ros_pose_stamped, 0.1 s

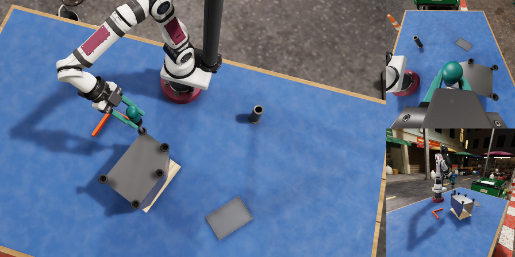R 288 -38 338, 9 63 -77, 99 -15 -1, 34. Camera 560 228 1307, -29 -10 -95, -29 96 -1
pose: {position: {x: 0.2877, y: -0.0384, z: 0.3384}, orientation: {x: -0.713, y: -0.613, z: -0.256, w: 0.225}}
gripper: {position: 0.0344}

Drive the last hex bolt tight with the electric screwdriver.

pose: {position: {x: 0.2864, y: -0.0378, z: 0.3393}, orientation: {x: -0.711, y: -0.613, z: -0.261, w: 0.225}}
gripper: {position: 0.0245}
